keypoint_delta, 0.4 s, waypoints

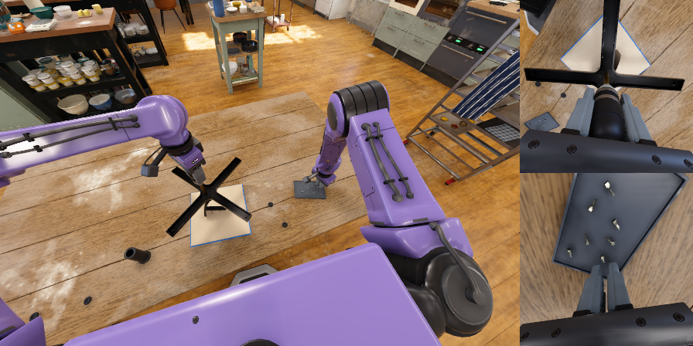R 294 725 428, 17 98 11, -56 0 83, 10. L -190 430 283, -1 100 0, -77 0 64, 35. Base. Camera 754, 0 83 56, 100 0 0

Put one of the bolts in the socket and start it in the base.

R500500500 L500505500508499495492500507 B500500501
